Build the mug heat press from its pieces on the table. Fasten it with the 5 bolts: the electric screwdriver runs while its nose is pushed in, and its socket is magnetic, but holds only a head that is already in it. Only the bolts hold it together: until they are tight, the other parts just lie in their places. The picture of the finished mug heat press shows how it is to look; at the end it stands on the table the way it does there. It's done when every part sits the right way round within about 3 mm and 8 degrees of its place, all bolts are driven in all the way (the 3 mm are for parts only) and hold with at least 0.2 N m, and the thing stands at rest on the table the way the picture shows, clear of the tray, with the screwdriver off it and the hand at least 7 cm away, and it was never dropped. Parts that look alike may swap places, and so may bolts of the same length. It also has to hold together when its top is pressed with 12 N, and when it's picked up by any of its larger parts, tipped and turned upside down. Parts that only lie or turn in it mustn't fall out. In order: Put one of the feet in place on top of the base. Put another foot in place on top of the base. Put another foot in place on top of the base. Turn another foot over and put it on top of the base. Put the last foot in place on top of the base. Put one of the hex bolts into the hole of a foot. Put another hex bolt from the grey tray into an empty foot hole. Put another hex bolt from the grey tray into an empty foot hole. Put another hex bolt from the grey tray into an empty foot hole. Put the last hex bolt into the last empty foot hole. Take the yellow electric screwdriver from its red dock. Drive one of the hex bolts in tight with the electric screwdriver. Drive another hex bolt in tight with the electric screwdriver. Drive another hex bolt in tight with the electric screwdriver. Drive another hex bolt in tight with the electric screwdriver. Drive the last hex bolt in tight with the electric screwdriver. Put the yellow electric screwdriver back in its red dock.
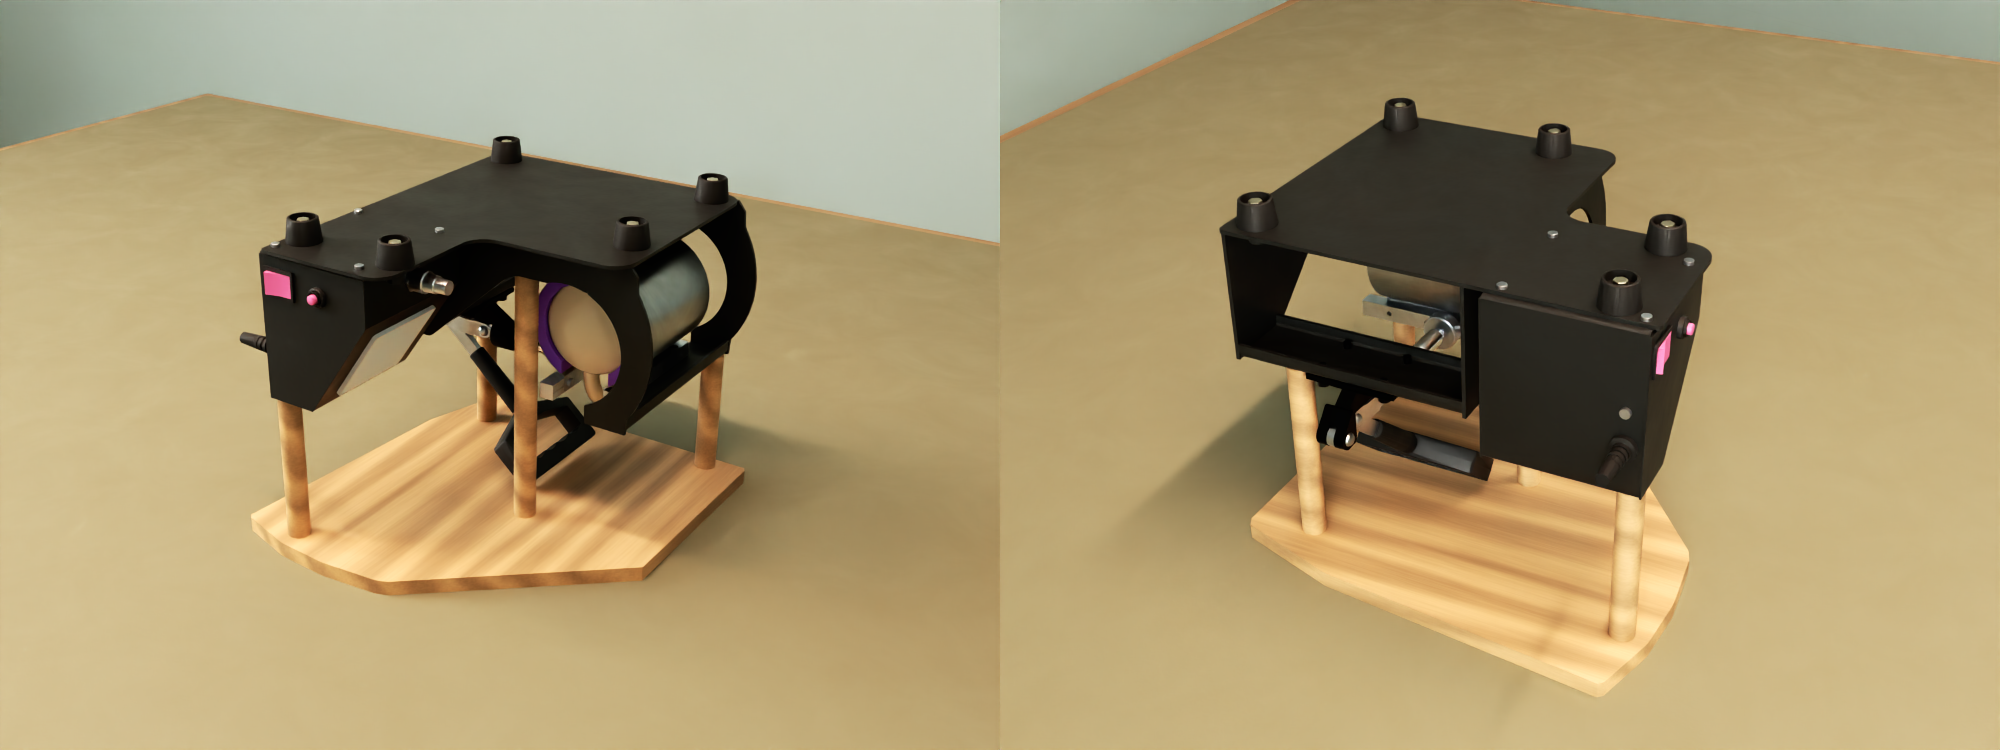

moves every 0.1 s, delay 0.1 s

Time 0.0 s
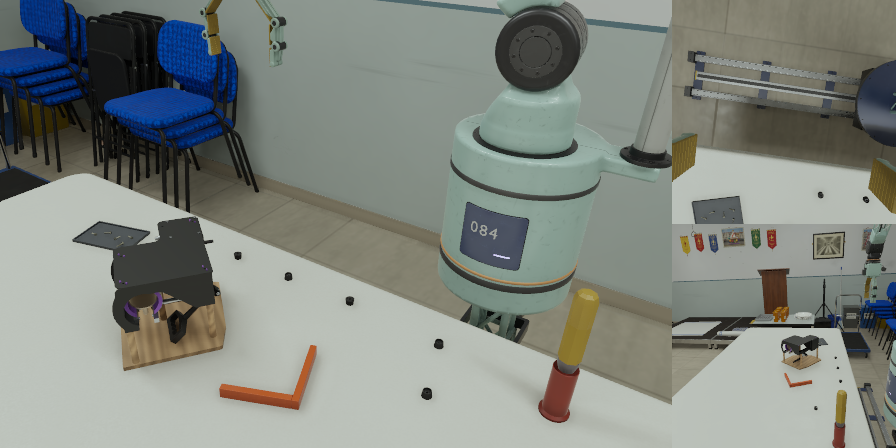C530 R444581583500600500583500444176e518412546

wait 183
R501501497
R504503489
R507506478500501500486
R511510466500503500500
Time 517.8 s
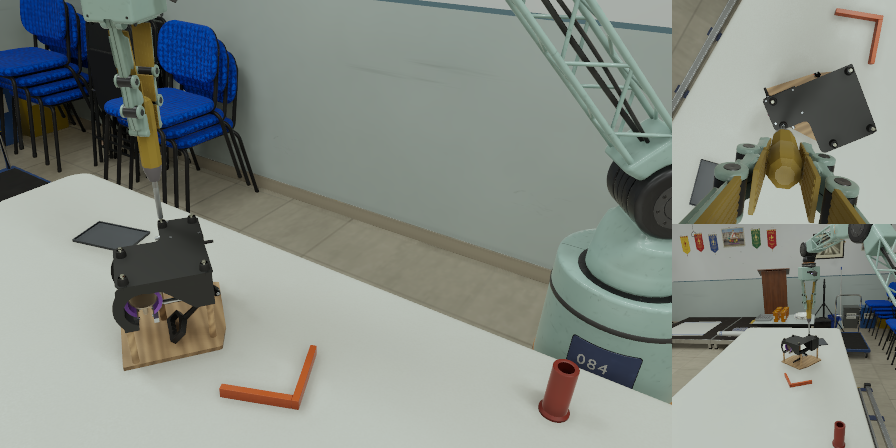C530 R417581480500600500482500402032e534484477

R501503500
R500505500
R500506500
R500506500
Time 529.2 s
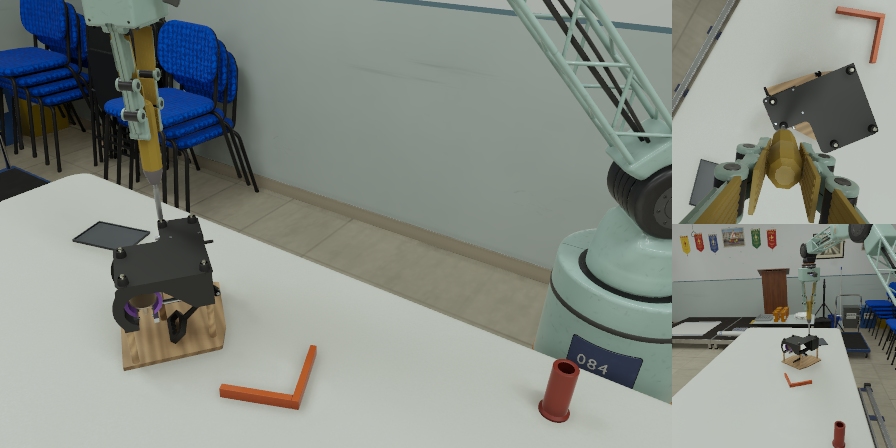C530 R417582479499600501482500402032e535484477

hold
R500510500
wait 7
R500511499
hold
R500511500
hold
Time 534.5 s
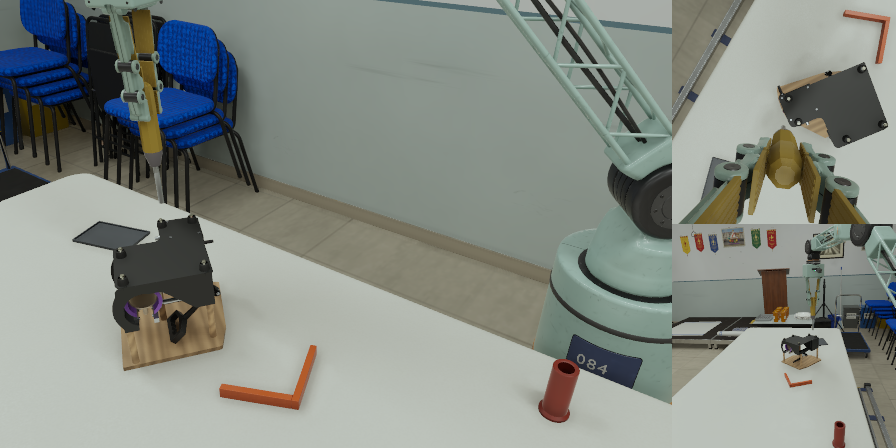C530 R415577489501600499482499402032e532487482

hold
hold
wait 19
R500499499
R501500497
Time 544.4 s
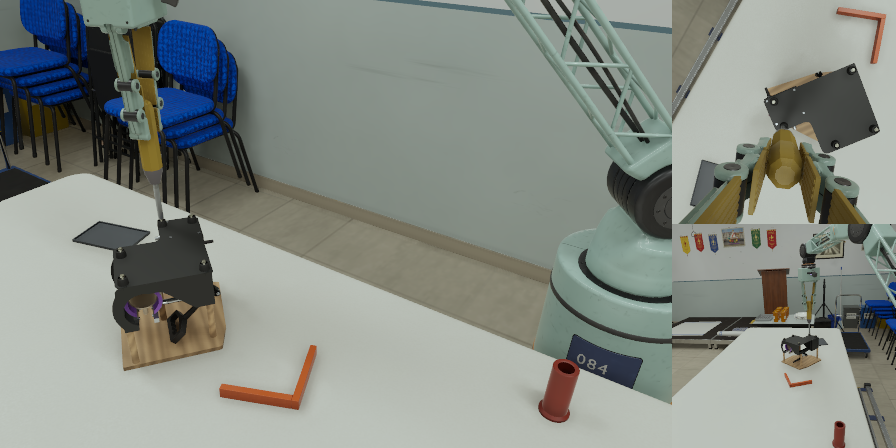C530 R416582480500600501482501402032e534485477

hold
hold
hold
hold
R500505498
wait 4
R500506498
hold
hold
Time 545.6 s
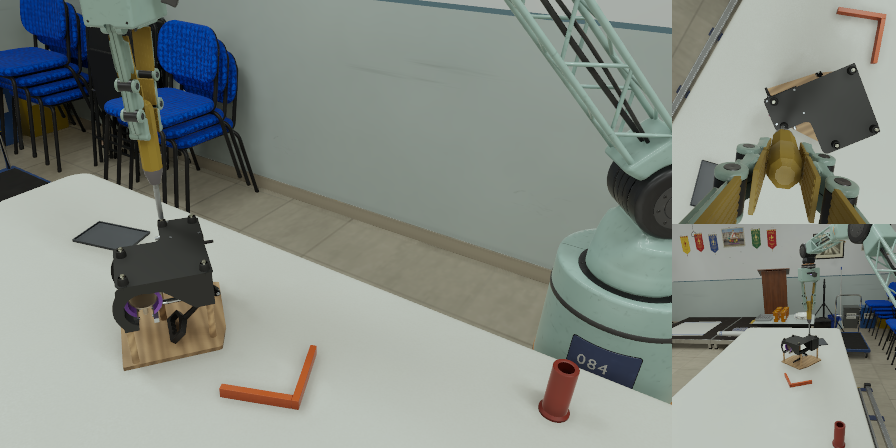C530 R416582480500600501482501402032e534485477

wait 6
R500507498
hold
hold
hold
hold
hold
R501507498
hold
hold
hold
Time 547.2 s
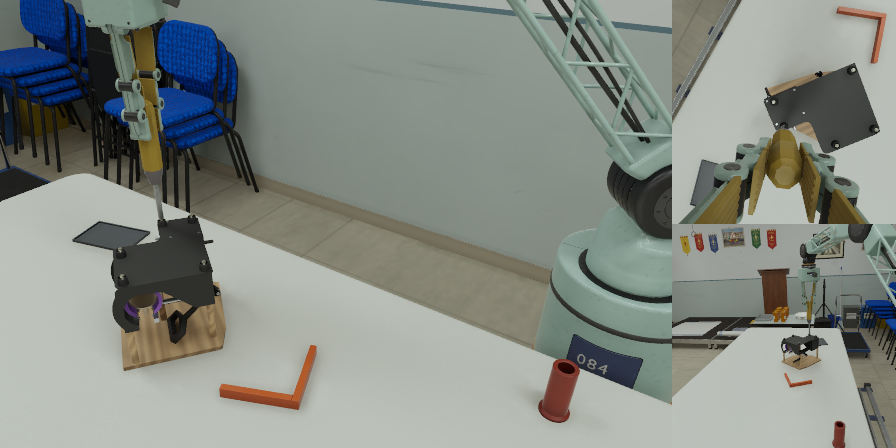C530 R417582480499600501482501402032e534484477

R499508498
hold
R500508498
hold
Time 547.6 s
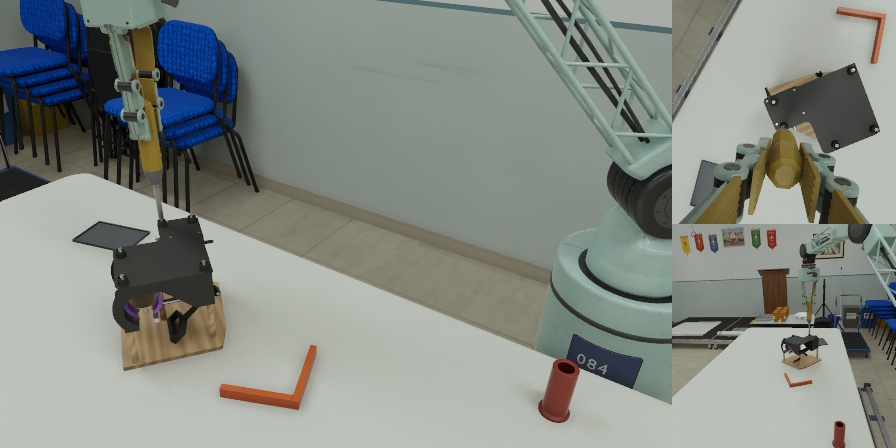C530 R417582480500600501482501402032e534485477

hold
hold
R500509498
hold
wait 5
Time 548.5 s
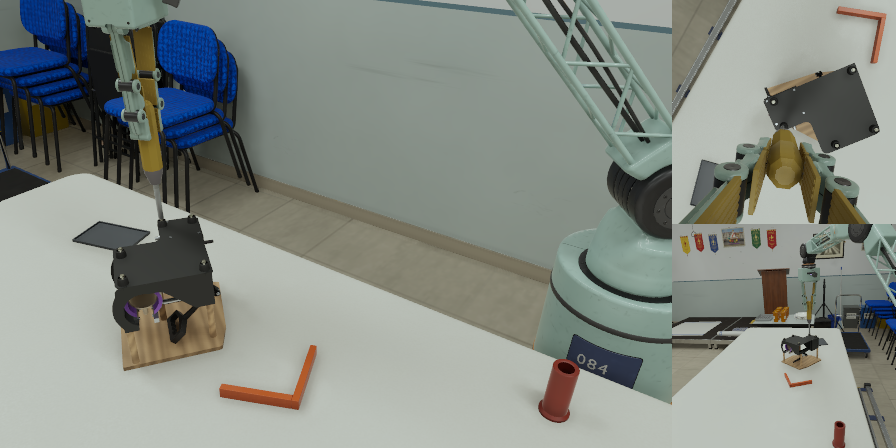C530 R417582480499600501482501402032e534484477

R499510498
hold
hold
hold
hold
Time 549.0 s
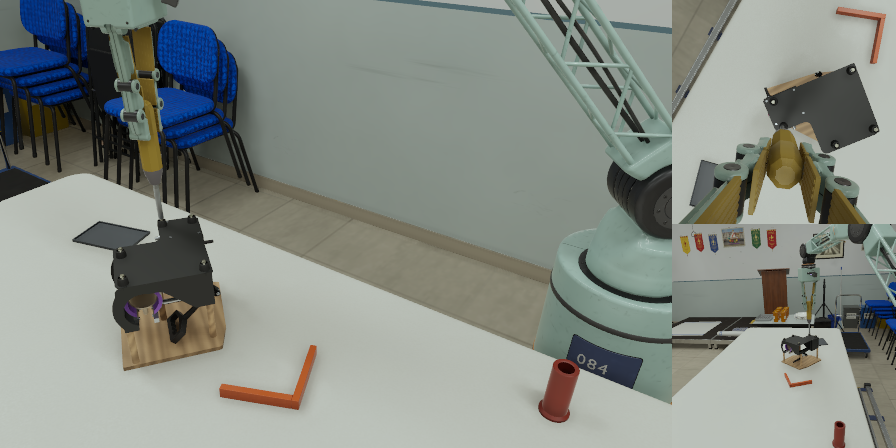C530 R417582480500600501482501402032e534485477

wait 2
R500511498
hold
R500511499
R500511499
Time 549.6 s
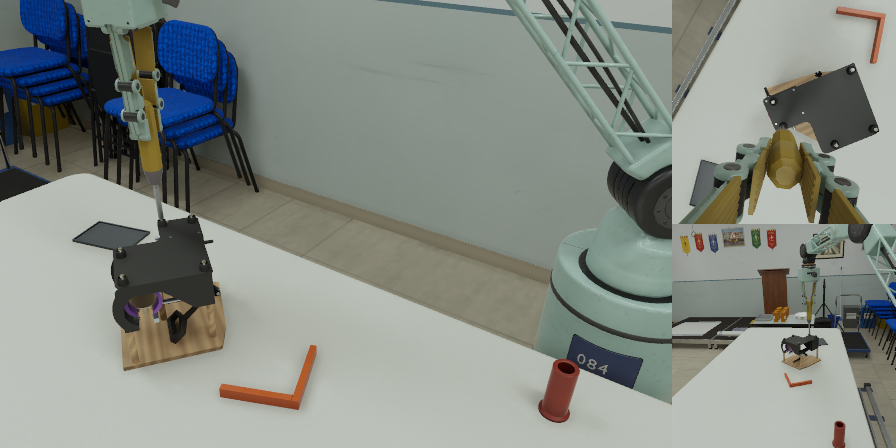C530 R417582480500600501482501402032e534485477

hold
hold
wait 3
R500512498
hold
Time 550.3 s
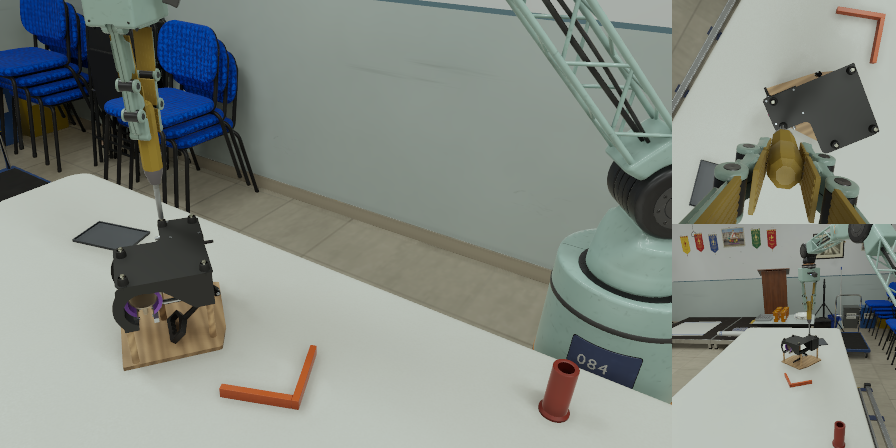C530 R417582480499600500482500402032e534485477

hold
hold
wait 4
R499513499
hold
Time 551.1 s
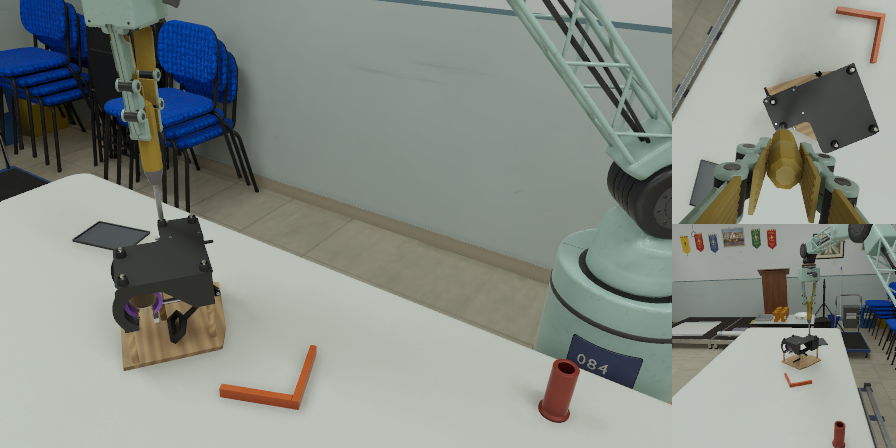C530 R417582480499600501482500402032e534485477

hold
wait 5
R500511498
R500508498
R500505498
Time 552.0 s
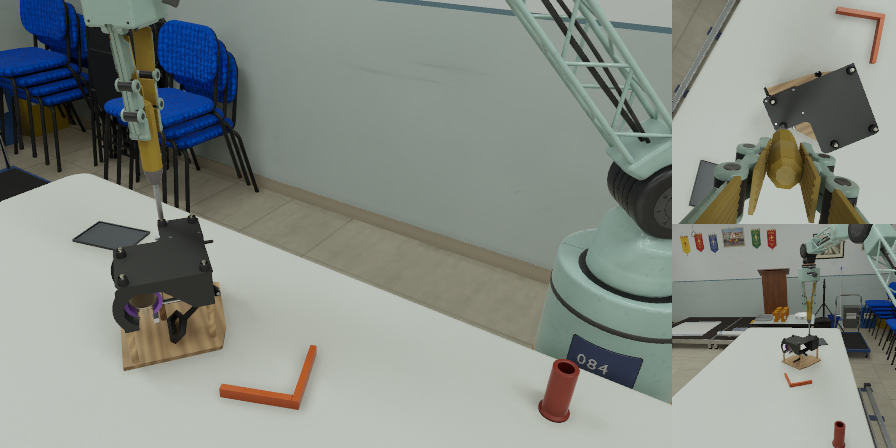C530 R417582480500600500482500402032e534485477

R500502499
R500499499
R501497499498500499500
R501496498
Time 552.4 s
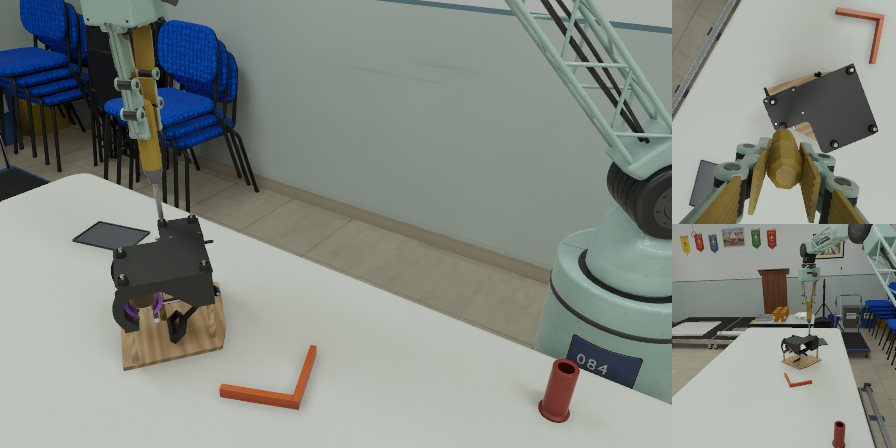C530 R416581480500600500482500402032e534485477

R501494499
R500493501
hold
R500498500
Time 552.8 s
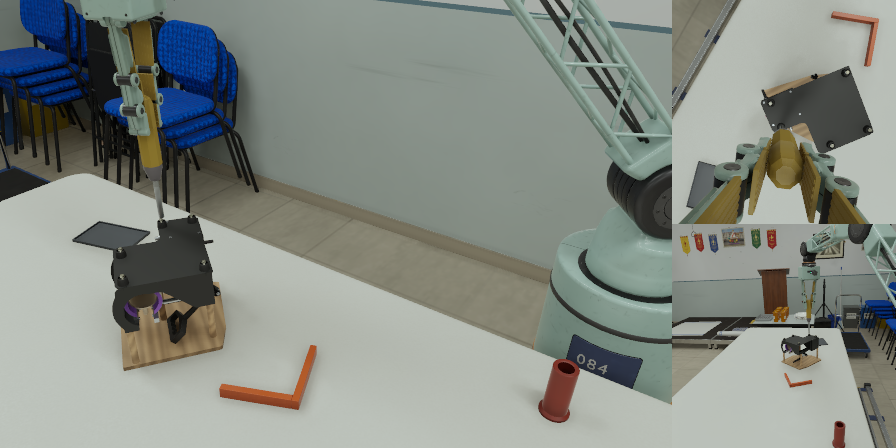C530 R417579479501600499482499402032e534485477

hold
hold
hold
R500495501
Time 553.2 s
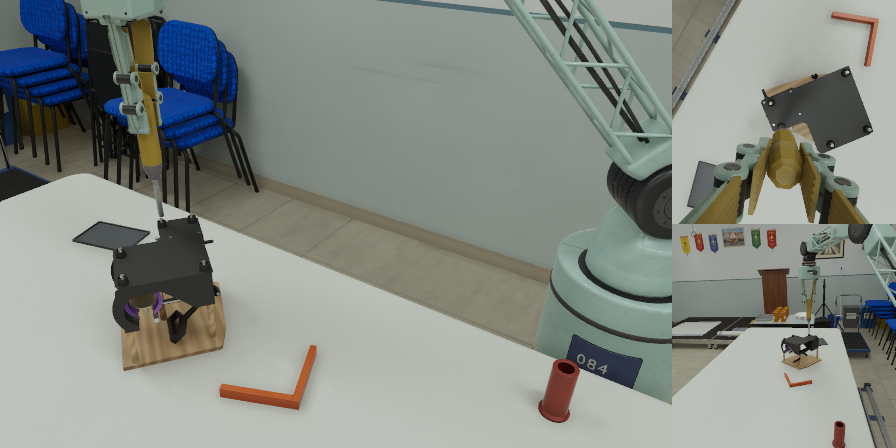C530 R417579479501600499482499402032e534485477

R499490503
R498490510
R496495519
R495500522
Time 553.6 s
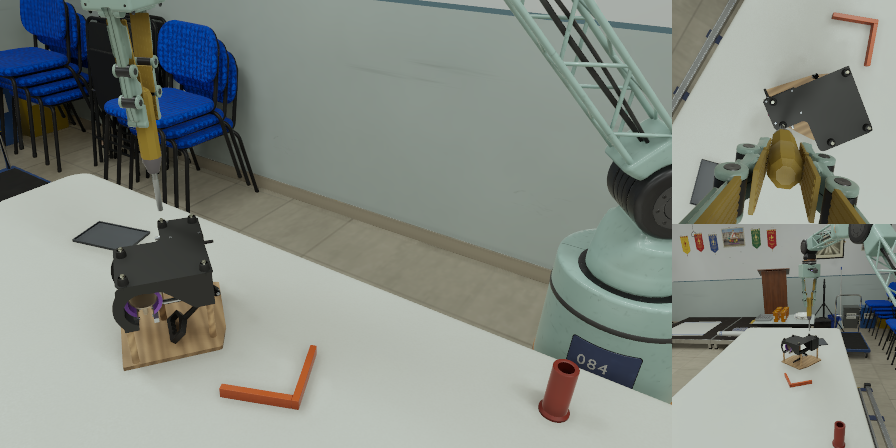C530 R416576482501600499482499402032e533486479

R496501519
R498501511
hold
hold
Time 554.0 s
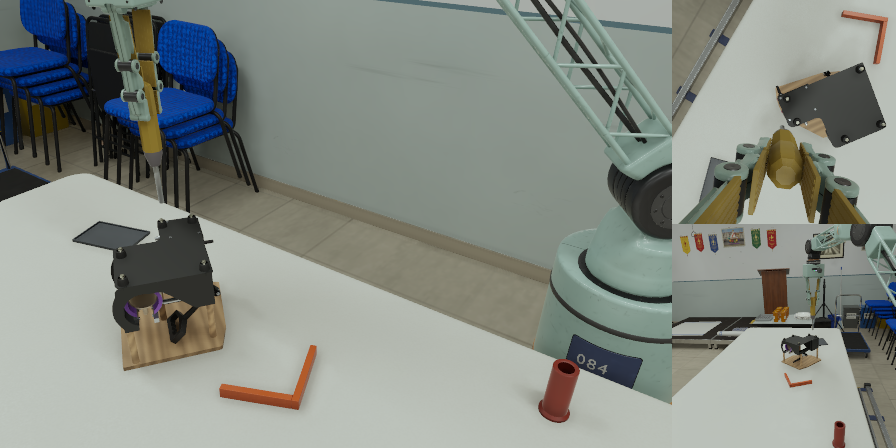C530 R415577489501600498482498402032e532487482

hold
hold
hold
hold
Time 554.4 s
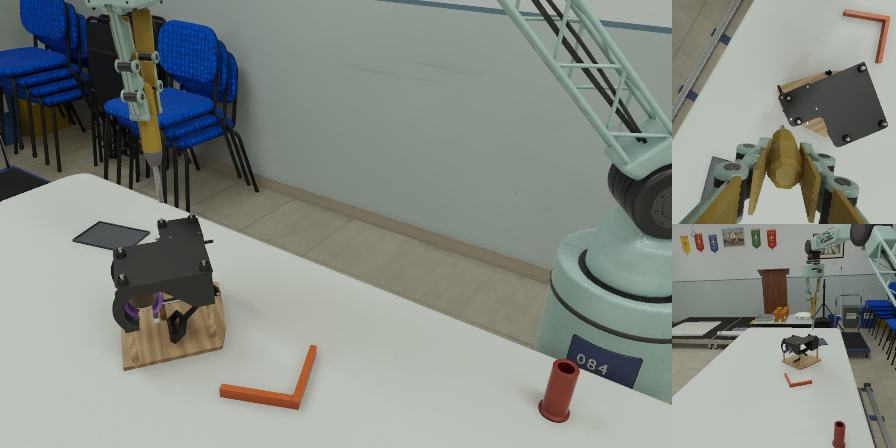C530 R415577489501600499482499402032e532487482

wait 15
R500499499
R501499497
R501500495
R501500495
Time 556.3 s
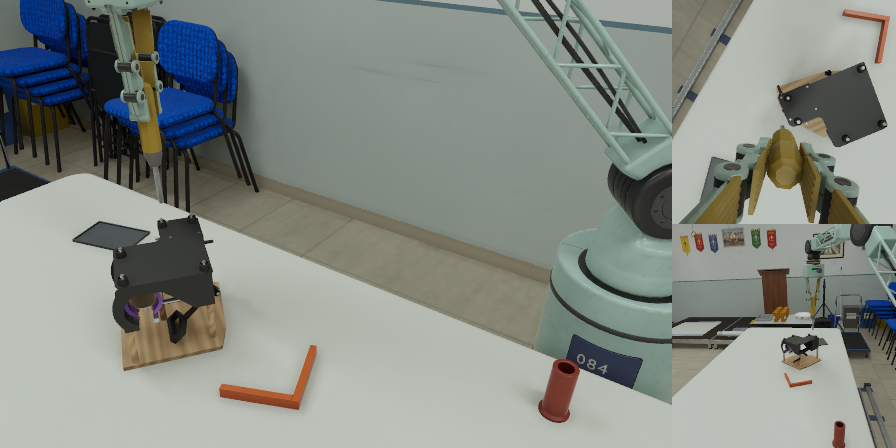C530 R415577488501600499482499402032e532487481

R501500495
R501499495
R501499495
R501500495
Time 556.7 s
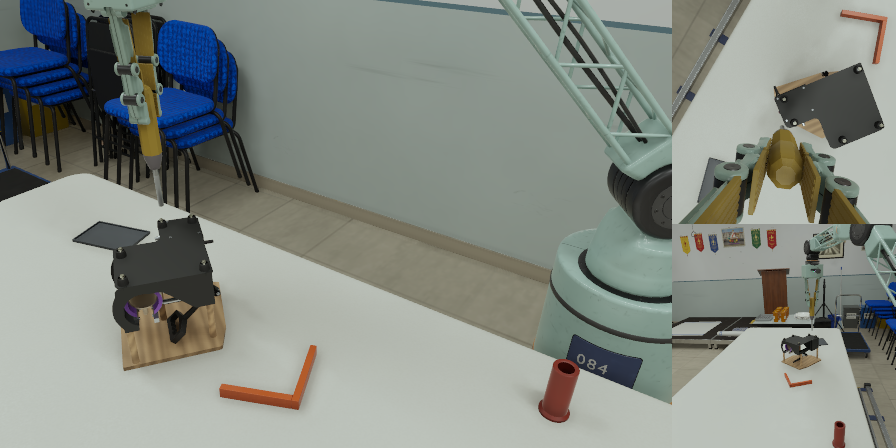C530 R415578486501600499482499402032e532486480

R501500495
R501500494
R501499494
R501499495
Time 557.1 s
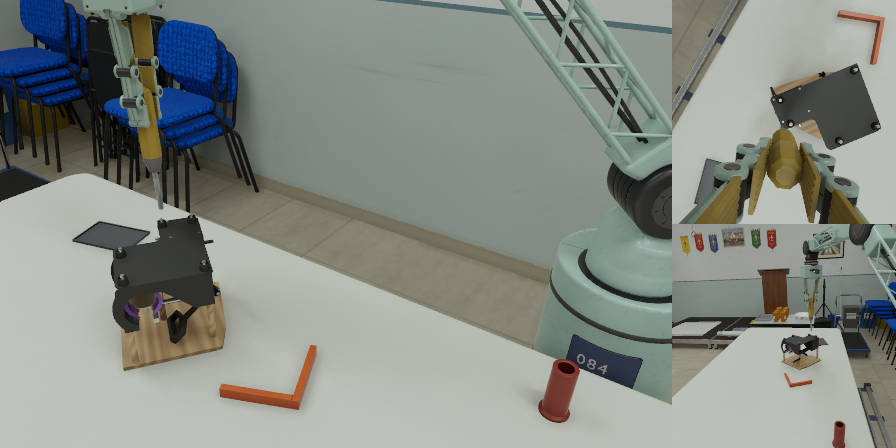C530 R416578483501600499482499402032e533486479

R501499496
R502500496499500500500
R502500495
R502500495
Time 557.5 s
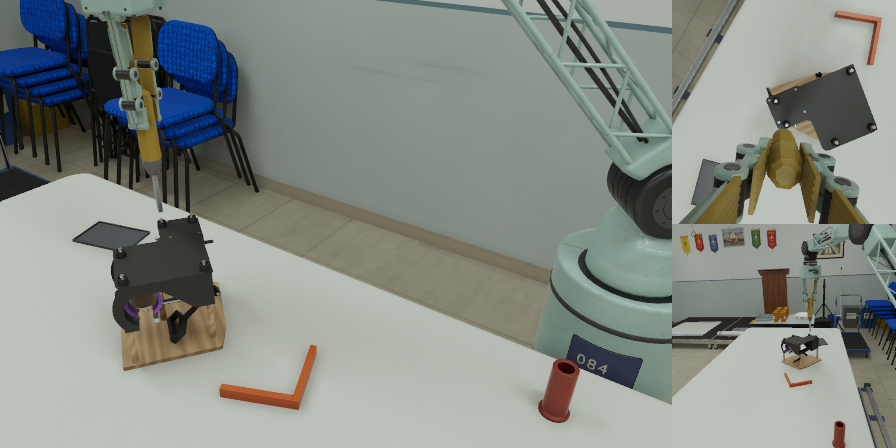C530 R416579481501600498482498402032e533485479

R501501495
R501502496
R501502497
R501502498
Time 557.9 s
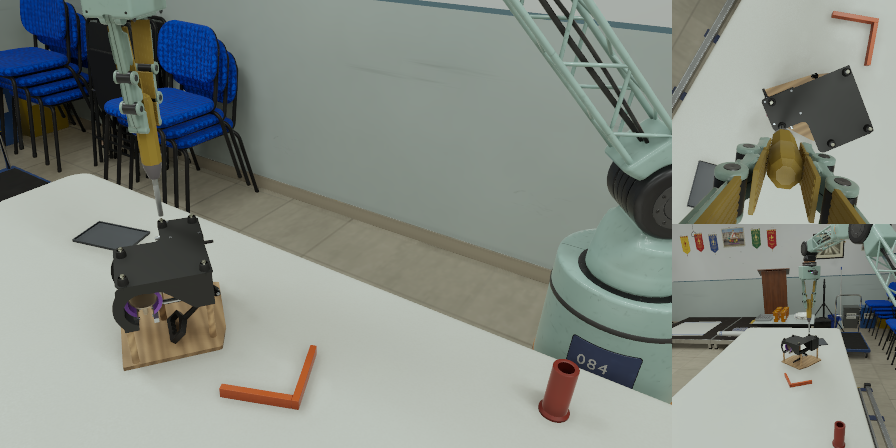C530 R417580479501600498482498402032e534485478

R500503499
R500503500
R500503500
R500505500
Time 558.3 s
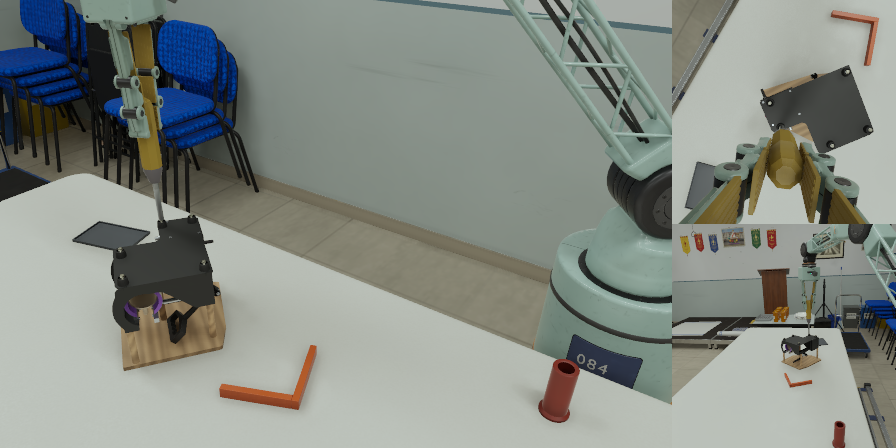C530 R417581479501600498482498402032e534485478

R500506500
R500506500
R500506500
R501506500
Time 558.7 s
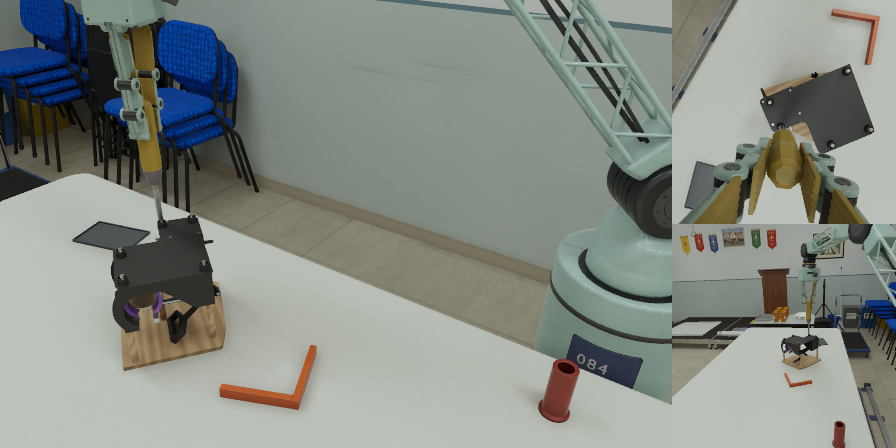C530 R416582479500600498482498402032e534484478

R501507500
hold
hold
hold
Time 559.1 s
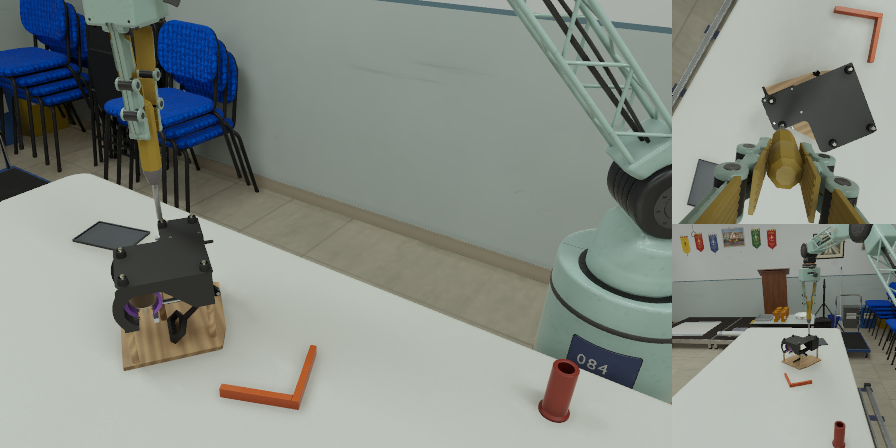C530 R417582479500600499482499402032e534485477

R500507500
R501504499
R500504499
hold
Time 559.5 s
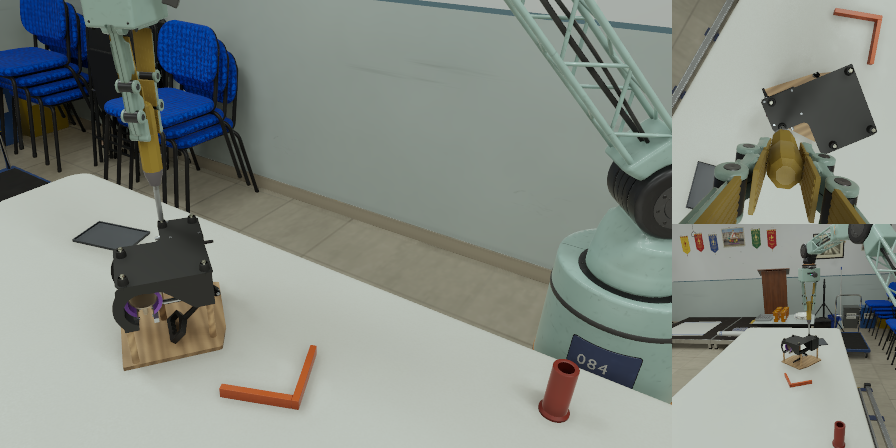C530 R417583479500600499482499402032e534485477

R500505500
hold
hold
hold
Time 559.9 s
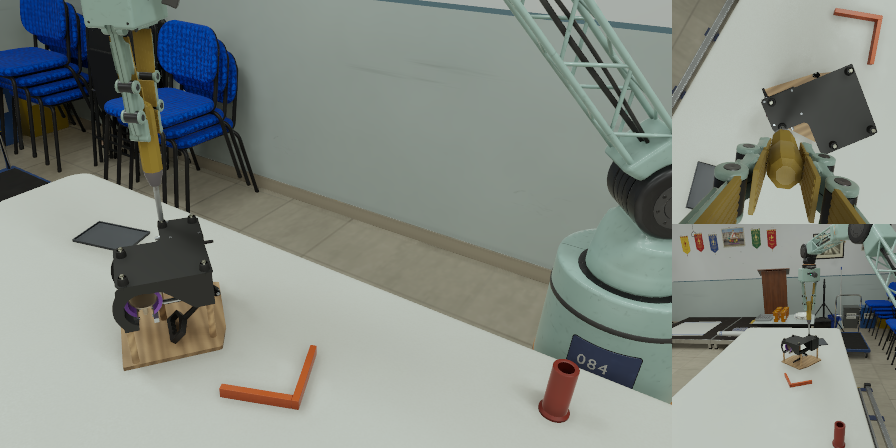C530 R417583479500600499482499402032e534485477

R500505499
hold
hold
hold
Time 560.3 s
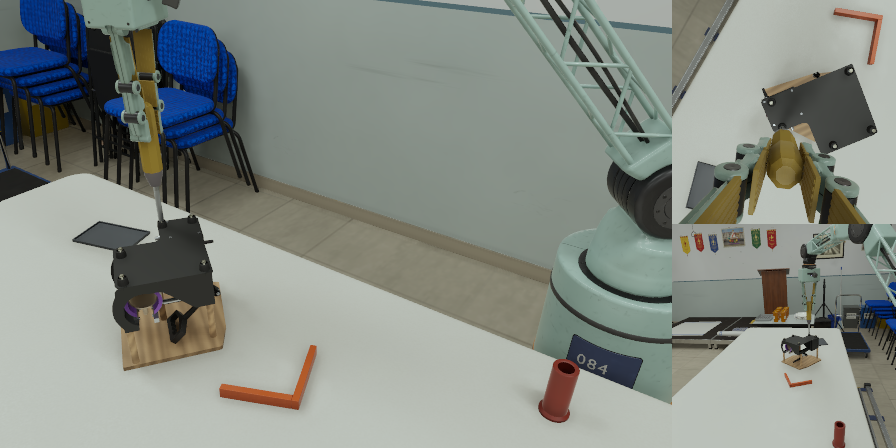C530 R417583479500600499482499402032e534485477

hold
hold
hold
hold
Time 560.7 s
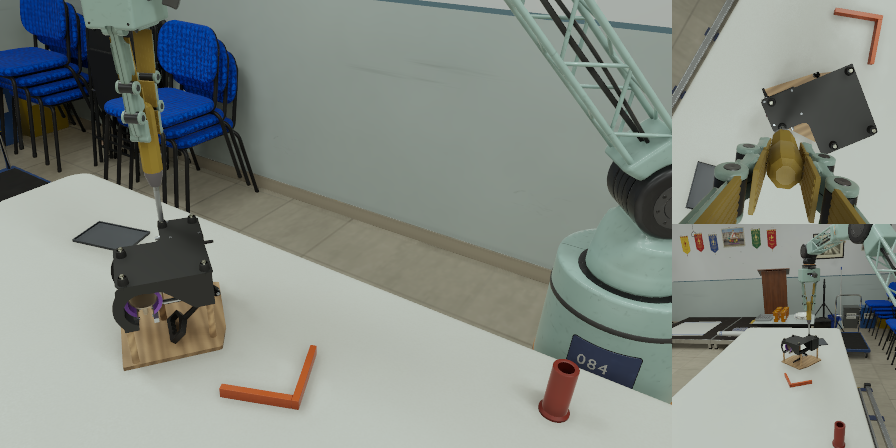C530 R417583479500600499482499402032e534485477

R500505499
hold
hold
hold
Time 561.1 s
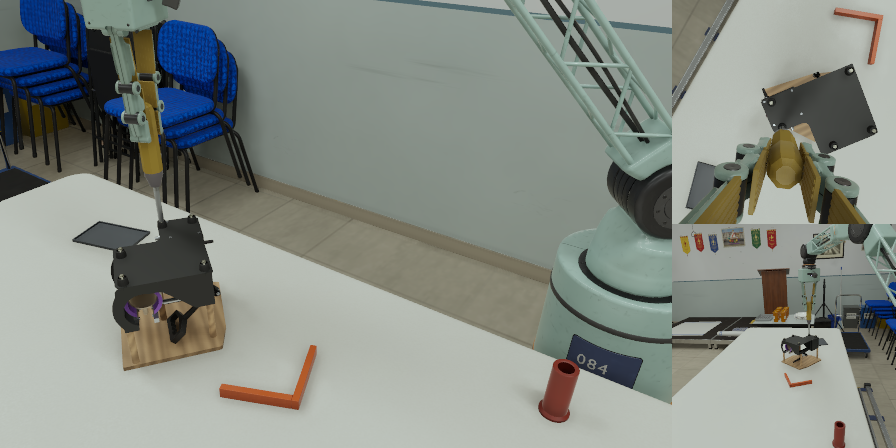C530 R417583479500600499482499402032e534485477

hold
hold
R500505500
hold
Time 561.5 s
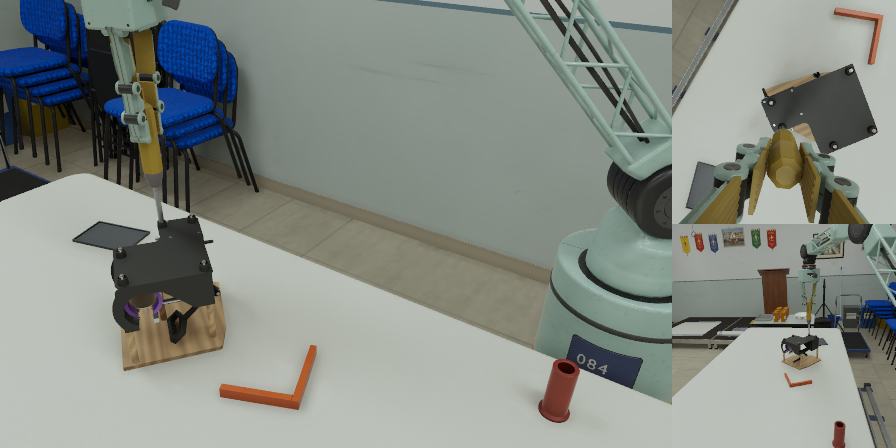C530 R417583479500600499482499402032e534485477

hold
hold
hold
R500505499
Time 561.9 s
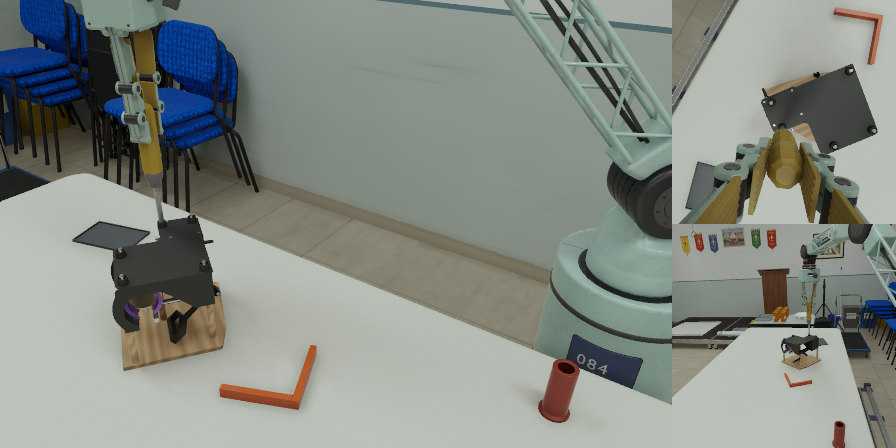C530 R417583479500600499482499402032e534485477

hold
hold
hold
hold
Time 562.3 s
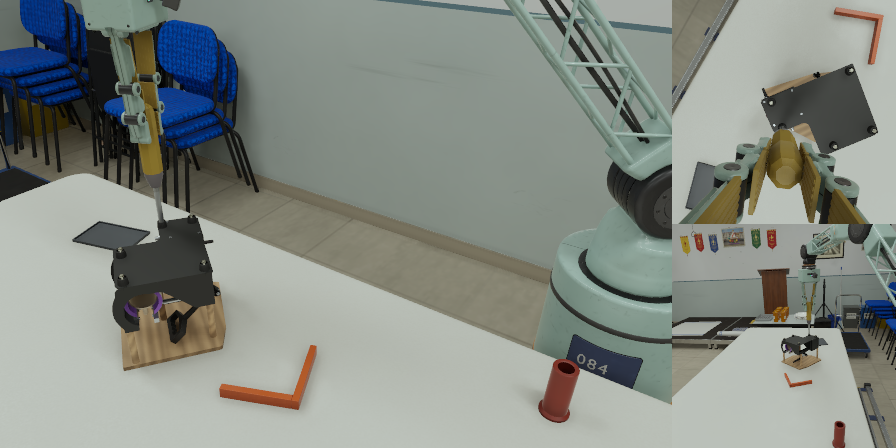C530 R417584479500600499482499402032e534485477

hold
R500505499
hold
hold
